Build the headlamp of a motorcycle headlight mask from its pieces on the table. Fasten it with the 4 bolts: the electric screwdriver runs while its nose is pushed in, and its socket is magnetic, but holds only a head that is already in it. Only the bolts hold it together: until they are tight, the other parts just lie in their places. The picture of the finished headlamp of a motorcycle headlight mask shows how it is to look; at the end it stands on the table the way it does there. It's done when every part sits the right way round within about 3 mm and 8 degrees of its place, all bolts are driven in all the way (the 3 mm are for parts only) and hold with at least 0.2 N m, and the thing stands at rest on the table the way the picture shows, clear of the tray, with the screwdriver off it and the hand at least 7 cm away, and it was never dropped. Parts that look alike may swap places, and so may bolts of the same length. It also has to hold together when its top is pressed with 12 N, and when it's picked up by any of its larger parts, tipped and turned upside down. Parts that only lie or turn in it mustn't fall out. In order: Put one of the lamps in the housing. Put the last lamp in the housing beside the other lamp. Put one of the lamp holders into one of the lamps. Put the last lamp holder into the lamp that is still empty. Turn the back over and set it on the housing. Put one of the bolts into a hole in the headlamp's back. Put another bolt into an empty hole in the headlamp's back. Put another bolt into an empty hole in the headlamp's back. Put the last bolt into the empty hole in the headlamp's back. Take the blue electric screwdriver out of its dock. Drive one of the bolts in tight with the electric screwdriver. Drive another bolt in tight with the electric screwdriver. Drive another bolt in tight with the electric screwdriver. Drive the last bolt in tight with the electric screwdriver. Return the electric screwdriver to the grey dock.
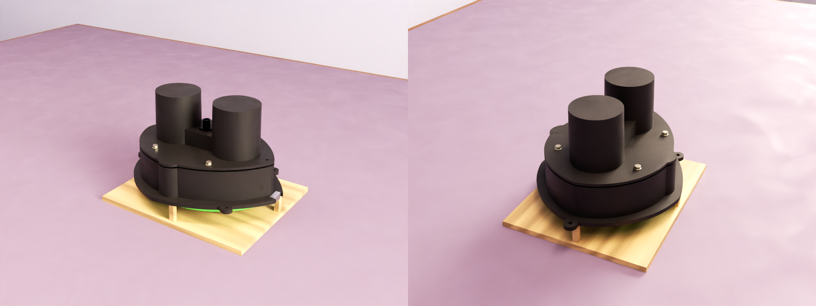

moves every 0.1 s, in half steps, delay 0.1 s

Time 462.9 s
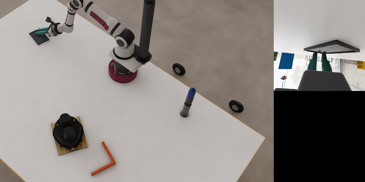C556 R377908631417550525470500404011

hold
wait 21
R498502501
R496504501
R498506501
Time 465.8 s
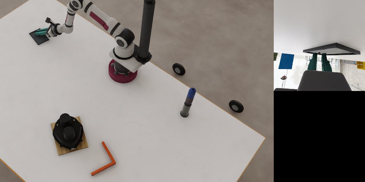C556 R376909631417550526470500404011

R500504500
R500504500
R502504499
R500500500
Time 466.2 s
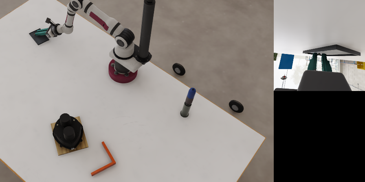C556 R376909631417549526470500405011

hold
R500500500
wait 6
R500500500500500500489
hold
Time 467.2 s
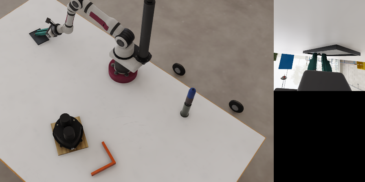C556 R376909631417550526470500404011

hold
hold
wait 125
R501494497500498500500
R501476497499494498500
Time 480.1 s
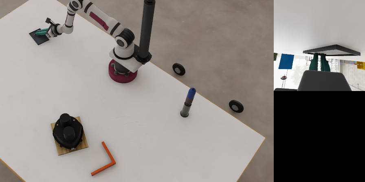C556 R376909631417550526470500404006

R504454492498484494500
R508436480497472491500
R516428467495462487500
R522428454495454485500
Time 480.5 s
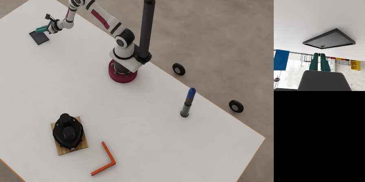C556 R377901629417553516481500402006

R528434441496450482500
R531442432500448481500
R534450422501448478500
R538456415501446478500
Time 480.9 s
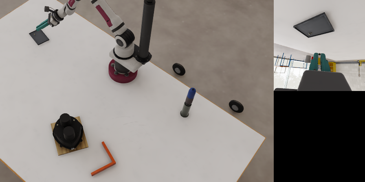C556 R382887618423562489513499401006

R542462409501444478500
R544466404503442480500
R548468400508442480500
R547472399508444480500
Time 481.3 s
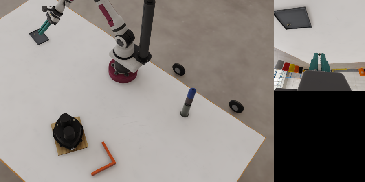C556 R390878600441573465548497413006

R547478399509444482500
R548480396511444483500
R547482394511444483500
R546484397514444485500
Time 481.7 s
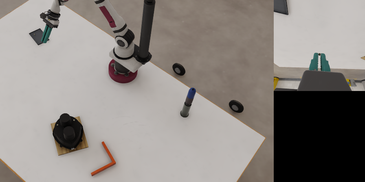C556 R400873579466582454578496437006

R547486399514446486500
R549488398516446490500
R548490396514446491500
R549492398516446492500
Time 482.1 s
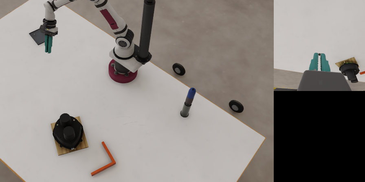C556 R409870558491589456595494470006

R549492400517446494500
R551492397518446496500
R550492395516446498500
R549496393517446500500
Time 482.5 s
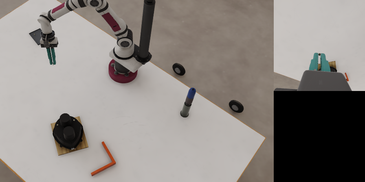C556 R419868538509595469599492506006

R549500393515446501500
R546504397516444503500
R546506397517444505500
R548506396515446507500
